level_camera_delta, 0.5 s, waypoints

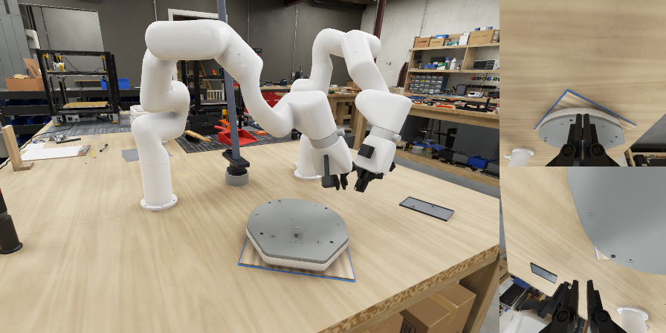R 269 305 728, 44 87 21, -84 31 45, 11. L 357 334 774, -32 93 -15, 44 0 -90, 2. Camera 456, 1 34 94, 100 -2 0

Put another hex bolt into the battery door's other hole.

R520494513534556508500 L500500500500500500498
